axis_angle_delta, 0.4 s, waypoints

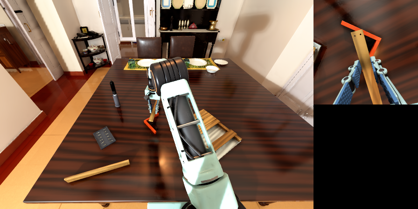R 627 151 94, 0 1 -100, 23 97 1, 27. Base. Camera 4 134 688, 76 -1 -66, -1 -100 0

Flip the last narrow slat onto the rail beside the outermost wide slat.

position: -3.4 -9.1 0.2; rotation: -0.01 0.02 1.00 28.9; gripper: 0.0
base: 0.0 0.0 0.0
